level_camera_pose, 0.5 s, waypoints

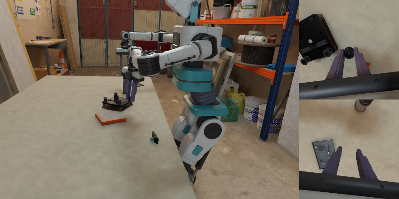R -180 345 1708, 0 100 0, -95 0 -30, 40. L -94 398 1176, -10 99 8, 77 13 -63, 26. Base. Camera 491, 1 32 95, 100 -4 0
R455586677500600500405500470040 L477600544490599508577513437026 B500500500

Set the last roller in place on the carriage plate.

L471598574487599510577517438016
